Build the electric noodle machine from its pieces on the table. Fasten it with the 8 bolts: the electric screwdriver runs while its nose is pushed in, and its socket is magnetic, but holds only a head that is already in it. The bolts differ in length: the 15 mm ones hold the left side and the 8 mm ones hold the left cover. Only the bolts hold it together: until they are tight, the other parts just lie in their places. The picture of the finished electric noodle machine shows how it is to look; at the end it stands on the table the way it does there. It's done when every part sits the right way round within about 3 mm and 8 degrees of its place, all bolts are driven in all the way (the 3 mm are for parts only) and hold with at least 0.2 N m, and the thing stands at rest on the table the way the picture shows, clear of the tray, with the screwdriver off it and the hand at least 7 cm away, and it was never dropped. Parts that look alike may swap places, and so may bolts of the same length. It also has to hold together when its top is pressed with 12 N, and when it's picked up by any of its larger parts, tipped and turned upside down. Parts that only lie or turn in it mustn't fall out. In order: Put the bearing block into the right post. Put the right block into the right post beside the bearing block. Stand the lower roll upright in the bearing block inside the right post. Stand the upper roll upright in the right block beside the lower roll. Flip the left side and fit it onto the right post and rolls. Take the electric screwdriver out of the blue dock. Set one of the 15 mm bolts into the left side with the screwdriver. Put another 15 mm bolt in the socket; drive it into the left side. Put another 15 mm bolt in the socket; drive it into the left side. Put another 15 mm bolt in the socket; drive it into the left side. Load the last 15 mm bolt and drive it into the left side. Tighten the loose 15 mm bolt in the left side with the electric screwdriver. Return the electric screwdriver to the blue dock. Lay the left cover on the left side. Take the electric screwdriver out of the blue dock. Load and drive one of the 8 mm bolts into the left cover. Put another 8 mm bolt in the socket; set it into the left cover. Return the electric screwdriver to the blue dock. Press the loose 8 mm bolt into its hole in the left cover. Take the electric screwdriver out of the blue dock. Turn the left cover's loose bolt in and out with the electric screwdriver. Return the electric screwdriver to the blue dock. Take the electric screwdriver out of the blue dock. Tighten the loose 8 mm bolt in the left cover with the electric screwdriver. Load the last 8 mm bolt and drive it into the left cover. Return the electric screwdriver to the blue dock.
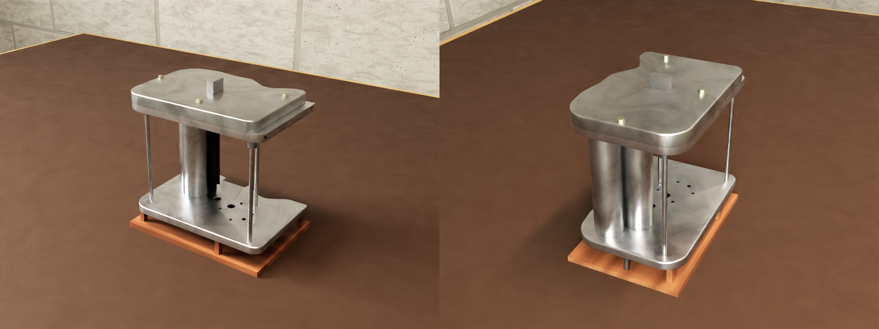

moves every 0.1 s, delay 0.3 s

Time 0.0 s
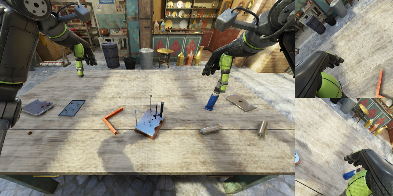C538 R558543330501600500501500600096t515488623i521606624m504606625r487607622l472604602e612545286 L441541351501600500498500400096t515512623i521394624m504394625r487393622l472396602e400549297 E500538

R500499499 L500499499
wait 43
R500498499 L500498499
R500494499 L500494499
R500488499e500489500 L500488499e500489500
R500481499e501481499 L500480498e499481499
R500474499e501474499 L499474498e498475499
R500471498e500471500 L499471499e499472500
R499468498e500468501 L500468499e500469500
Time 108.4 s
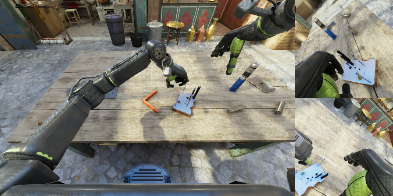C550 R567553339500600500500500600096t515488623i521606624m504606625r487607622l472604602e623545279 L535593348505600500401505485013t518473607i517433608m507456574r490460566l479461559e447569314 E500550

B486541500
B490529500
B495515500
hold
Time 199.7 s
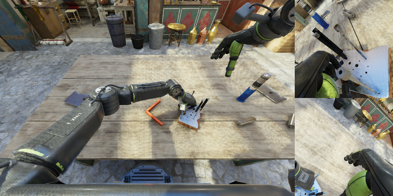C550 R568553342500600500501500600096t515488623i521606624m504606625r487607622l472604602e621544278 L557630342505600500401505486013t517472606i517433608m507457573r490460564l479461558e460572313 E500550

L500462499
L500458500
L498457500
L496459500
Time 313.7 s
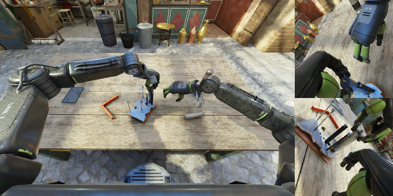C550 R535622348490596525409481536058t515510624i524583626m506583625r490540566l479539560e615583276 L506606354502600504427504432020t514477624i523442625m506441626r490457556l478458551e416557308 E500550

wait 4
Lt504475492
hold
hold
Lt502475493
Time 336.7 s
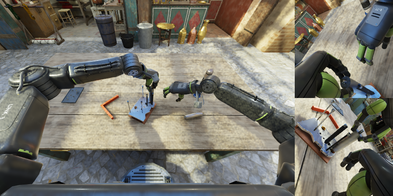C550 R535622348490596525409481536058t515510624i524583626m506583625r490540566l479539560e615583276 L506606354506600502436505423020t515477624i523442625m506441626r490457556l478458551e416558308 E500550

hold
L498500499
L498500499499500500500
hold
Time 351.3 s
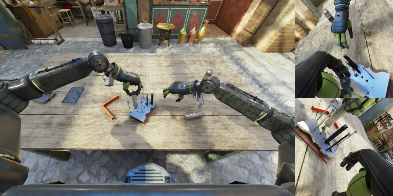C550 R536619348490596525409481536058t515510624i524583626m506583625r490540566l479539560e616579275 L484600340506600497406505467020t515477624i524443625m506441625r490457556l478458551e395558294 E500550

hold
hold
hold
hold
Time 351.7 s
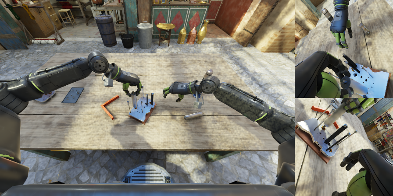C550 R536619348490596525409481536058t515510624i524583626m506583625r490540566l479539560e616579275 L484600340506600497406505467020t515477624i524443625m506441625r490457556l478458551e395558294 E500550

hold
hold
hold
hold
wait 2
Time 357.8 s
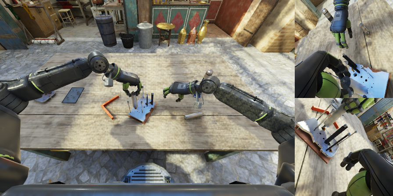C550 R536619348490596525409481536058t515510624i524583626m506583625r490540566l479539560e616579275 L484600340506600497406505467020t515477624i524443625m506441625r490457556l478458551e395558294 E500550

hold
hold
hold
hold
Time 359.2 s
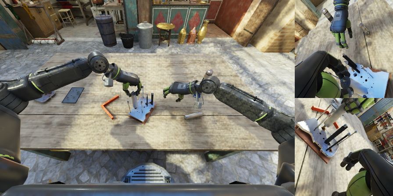C550 R536619348490596525409481536058t515510624i524583626m506583625r490540566l479539560e616579275 L484600340506600497406505467020t515477624i523442626m506441625r490457556l478458551e395558294 E500550

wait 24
Li499511496
hold
hold
hold
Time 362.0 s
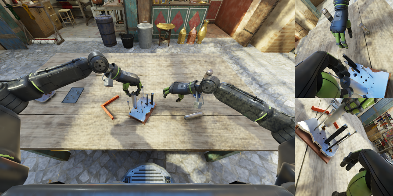C550 R536619348490596525409481536058t515510624i524583626m506583625r490540566l479539560e616579275 L484600340506600497406505467020t515477624i523442626m506441625r490457556l478458551e395558294 E500550

hold
Li497511496
hold
hold
hold
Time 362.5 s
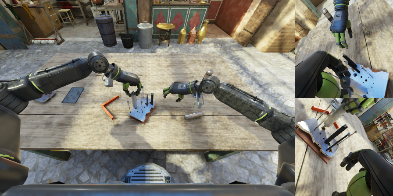C550 R536619348490596525409481536058t515510624i524583626m506583625r490540566l479539560e616579275 L484600340506600497406505467020t515477624i524442625m506441625r490457556l478458551e395558294 E500550

hold
hold
L501497499500500501500
L503498500500500503500
L504498500500500503500
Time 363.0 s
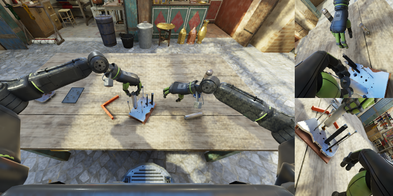C550 R536619348490596525409481536058t515510624i524583626m506583625r490540566l479539560e616579275 L484600340506600497406505467020t515477624i523442626m506441625r490457556l478458551e395558294 E500550

L503498500500500502500
L501498499
L500499499
hold
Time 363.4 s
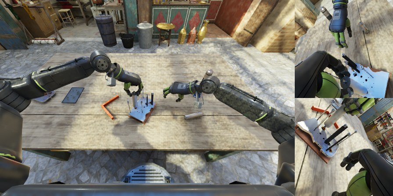C550 R536619348490596525409481536058t515510624i524583626m506583625r490540566l479539560e616579275 L485600340503600496406502467020t515477624i523442626m506441625r490457556l478458551e397558295 E500550

L499499499
L500499500
L502498500
L503497500
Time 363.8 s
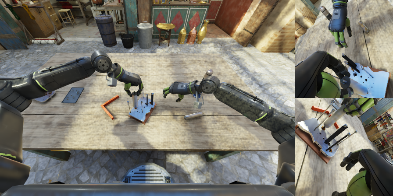C550 R536619348490596525409481536058t515510624i524583626m506583625r490540566l479539560e616579275 L485601340503600497406501467020t515477624i523442626m506441625r490457556l478458551e397558295 E500550

L503497500
L503497501
L503497500
L502497500
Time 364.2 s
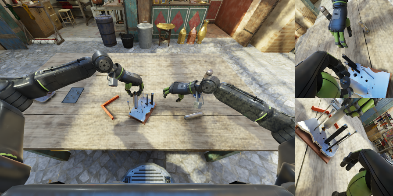C550 R536619348490596525409481536058t515510624i524583626m506583625r490540566l479539560e616579275 L486601341503600496406501467020t515477624i523442626m506441625r490457556l478458551e398558296 E500550

L502497499
hold
hold
hold
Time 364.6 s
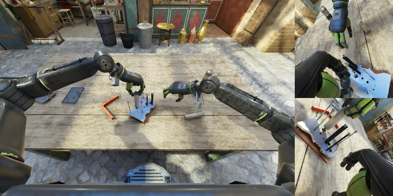C550 R536619348490596525409481536058t515510624i524583626m506583625r490540566l479539560e616579275 L487601341503600496406501467020t515477624i523442626m506441625r490457556l478458551e399558297 E500550

L498498498
L496498497500500499500
L495498497
L495498497500500499500
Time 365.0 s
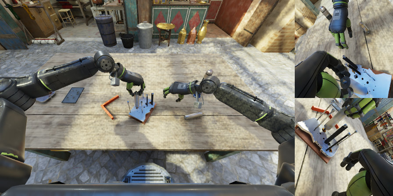C550 R536619348490596525409481536058t515510624i524583626m506583625r490540566l479539560e616579275 L487601341503600497406501467020t515477624i523442626m506441625r490457556l478458551e399558297 E500550

L495498497501500499500
L495497497
L497497498
hold
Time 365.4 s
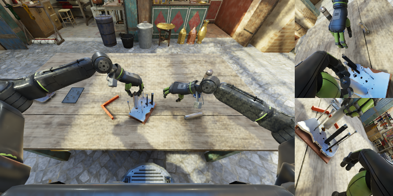C550 R536619348490596525409481536058t515510624i524583626m506583625r490540566l479539560e616579275 L486602340504600497406503467020t515477624i523442626m506441625r490457556l478458551e397558295 E500550

hold
hold
hold
hold
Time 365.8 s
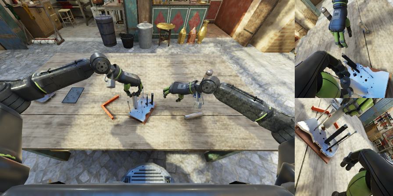C550 R536619348490596525409481536058t515510624i524583626m506583625r490540566l479539560e616579275 L485602340504600497406503467020t515477624i523442626m506441625r490457556l478458551e396559294 E500550

hold
hold
hold
hold
hold
Lm499513493
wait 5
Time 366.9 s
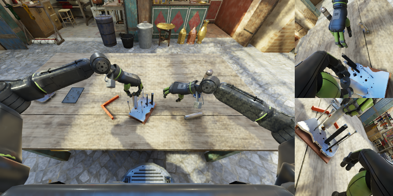C550 R536619348490596525409481536058t515510624i524583626m506583625r490540566l479539560e616579275 L485602340504600497406503467020t515477624i523442626m506441625r490457556l478458551e396559294 E500550

Li499511496
hold
hold
hold
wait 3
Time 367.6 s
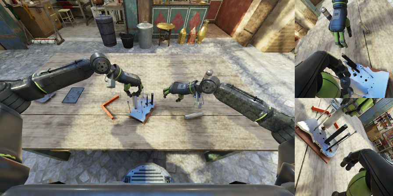C550 R536619348490596525409481536058t515510624i524583626m506583625r490540566l479539560e616579275 L485602340504600497406503467020t515477624i524442626m506441625r490457556l478458551e396559294 E500550

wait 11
Li497511495
hold
Li497511496
Lt502474492i498511496m500513494
hold
hold
Lm499513494
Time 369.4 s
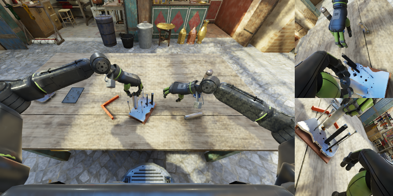C550 R536619348490596525409481536058t515510624i524583626m506583625r490540566l479539560e616579275 L485602340504600497406503467020t515477624i523442625m506441625r490457556l478458551e396559294 E500550

hold
hold
hold
hold
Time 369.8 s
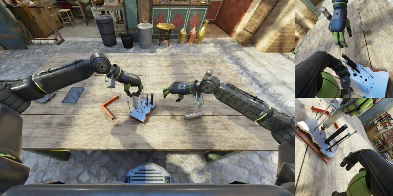C550 R536619348490596525409481536058t515510624i524583626m506583625r490540566l479539560e616579275 L485602340504600497406503467020t515477624i523442625m507441626r490457556l478458551e396559294 E500550

hold
Lt503474492
hold
hold
hold
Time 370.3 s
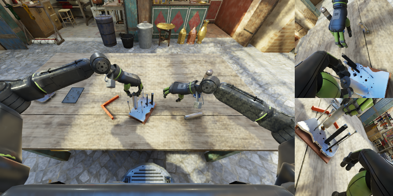C550 R536619348490596525409481536058t515510624i524583626m506583625r490540566l479539560e616579275 L485602340504600497406503467020t515477624i523442625m508441626r490457556l478458551e396559294 E500550

hold
Lm498513493
hold
hold
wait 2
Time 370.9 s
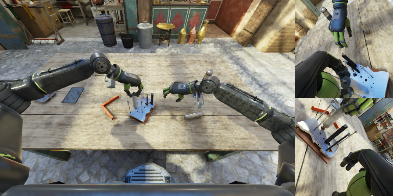C550 R536619348490596525409481536058t515510624i524583626m506583625r490540566l479539560e616579275 L485602340504600497406503467020t515477624i523442625m507441626r490457556l478458551e396559294 E500550

hold
hold
hold
hold
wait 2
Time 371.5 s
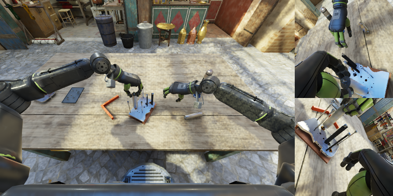C550 R536619348490596525409481536058t515510624i524583626m506583625r490540566l479539560e616579275 L485602340504600497406503467020t515477624i523442625m507441625r490457556l478458551e396559294 E500550

hold
hold
hold
hold
Lt502474492
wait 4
Li498511496
L500497500
L502497501
L503498503500499499500
L504498505
L506497506501498500500e506497505
L508496507501498500500
L508496508501497500500
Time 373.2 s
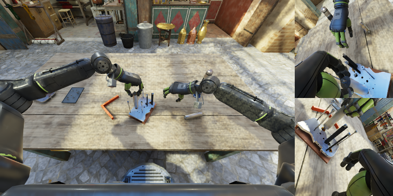C550 R536619348490596525409481536058t515510624i524583626m506583625r490540566l479539560e616579275 L486602341505600497406504466020t515477624i523442625m507441625r490457556l478458551e397559295 E500550

L508497508501497499500
L508498509501498499500
L508498509500498500500
L508498509500497500500
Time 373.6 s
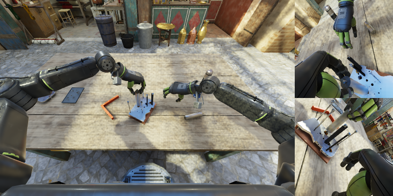C550 R536619348490596525409481536058t515510624i524583626m506583625r490540566l479539560e616579275 L489601345505600498407504463020t515477624i523442625m507441625r490457556l478458551e400558297 E500550

L508498508501497500500
L509498506501496499500
L510498505501495499500
L510498503501495500500m499513493
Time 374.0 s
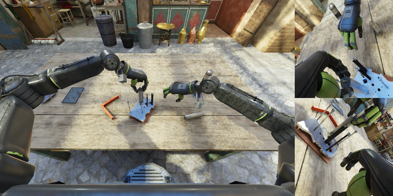C550 R536619348490596525409481536058t515510624i524583626m506583625r490540566l479539560e616579275 L493602349506600499409505460020t515477624i523442625m507441625r490457556l478458551e403559300 E500550

L510498500501495500500e508495505
L509497498500495500500
L508496498500496500500
L506497497
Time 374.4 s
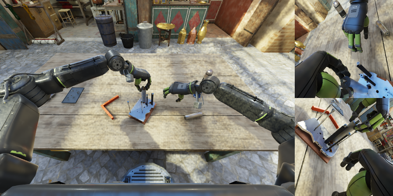C550 R536619347490596525409481536058t515510624i524583626m506583625r490540566l479539560e616579275 L497602352506600500412506454020t515477624i523442625m507441625r490457556l478458551e407559302 E500550

L504497497
L502497497
L501497497
hold
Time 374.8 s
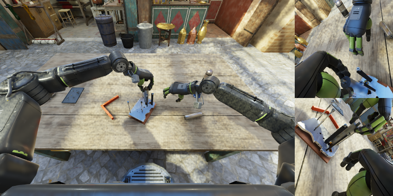C550 R535623348490596525409481536058t515510624i524583626m506583625r490540566l479539560e615583276 L499606352506600500414506450020t515477624i523442625m507441625r490457556l478458551e408561304 E500550

L500497498
hold
hold
Lt501474492
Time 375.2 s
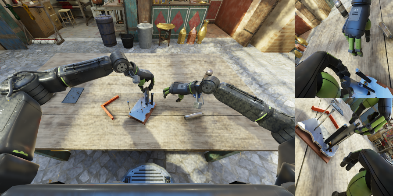C550 R535623348490596525409481536058t515510624i524583626m506583625r490540566l479539560e615583276 L500606351507600500414506450020t515477624i523442625m507441625r490457556l478458551e408561304 E500550

hold
hold
hold
hold
